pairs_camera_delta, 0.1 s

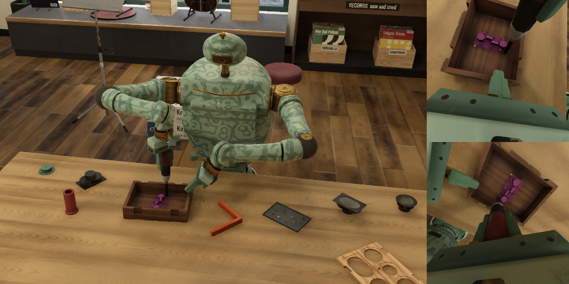R -176 83 1723, -1 87 50, -79 30 -54, 31. L -91 173 1744, -64 63 43, 9 -50 86, 0. Base. Camera 1089, 1 -87 -50

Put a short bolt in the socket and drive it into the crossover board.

R: position x=-2 y=+0 z=+0 grip=-10 | L: position x=+0 y=+2 z=+1 rotation rx=+0.0 ry=+0.0 rz=-0.1 grip=+1 | base forward=+0 left=+0 turn_left=+0.0
